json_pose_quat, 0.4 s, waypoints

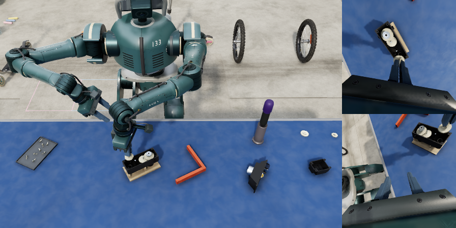R 376 -130 154, -8 59 -81, 96 -17 -21, 45. L 549 -34 133, -1 0 -100, 97 -25 -1, 5. Base. Camera 1228 134 1035, -69 -1 -72, -1 100 -1
{"right": {"position": [0.376, -0.130, 0.154], "rotation": [0.268, -0.748, -0.587, -0.158], "gripper": 0.045}, "left": {"position": [0.549, -0.034, 0.133], "rotation": [0.004, -0.789, -0.614, 0.004], "gripper": 0.005}, "base": [0.000, 0.000, 0.000]}

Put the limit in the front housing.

{"left": {"position": [0.550, -0.036, 0.113], "rotation": [0.001, -0.790, -0.613, 0.003], "gripper": 0.004}}
